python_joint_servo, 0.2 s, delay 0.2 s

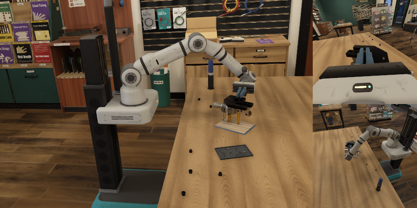R joints -12 62 72 -66 107 -41, 646 -73 170, -28 -96 -8, -96 28 0, 6. Torso joints 455. Base. Camera 529 -1617 758, -19 91 -38, 98 18 -7
arm.servo_j([-0.215, 1.084, 1.259, -1.157, 1.862, -0.718])
arm.gripper.move(0.006)
torso.move(0.455)
base.move(0.000, 0.000, 0.000)

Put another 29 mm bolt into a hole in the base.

arm.servo_j([-0.211, 1.085, 1.257, -1.159, 1.859, -0.720])
arm.gripper.move(0.000)
